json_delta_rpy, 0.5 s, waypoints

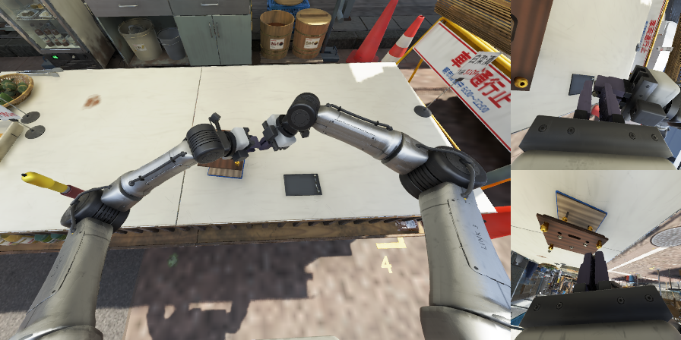R 550 -46 205, 2 54 -84, -90 -35 -24, 4. L 542 -8 224, 42 -66 -62, 5 -67 74, 15. Base. Head -2 63. Camera 223 -3 668, 45 -2 -89, -4 -100 0

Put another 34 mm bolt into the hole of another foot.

{"right": {"position": {"x": -1.0, "y": -0.7, "z": -0.9}}, "left": {"position": {"x": 3.8, "y": -4.2, "z": -4.0}, "grip": 0.10}, "base": {"forward": 0.0, "left": 0.4, "turn_left": 0.0}}
